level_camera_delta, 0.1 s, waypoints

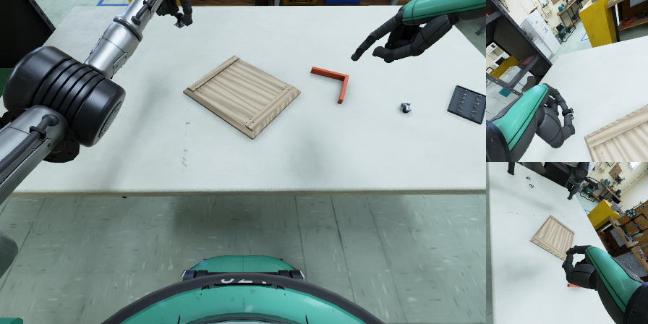R 269 239 335, 0 100 0, -70 0 71, 0, tips 32 78 94, 28 110 122, 5 41 64, -10 38 58, -22 37 55. L -167 292 598, -4 99 13, 76 11 -64, 2, tips 18 -34 106, 18 -58 107, 7 -45 63, -10 -43 56, -22 -42 51. Base. Head 0 52. Camera 502, 0 87 50, 100 0 0

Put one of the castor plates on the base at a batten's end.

R500501501t500500500i501500500m500499501r500500500l500500500 L500500500500502500498t500495498i501505498m500500500r500500500l500500500 B508486500 E503500
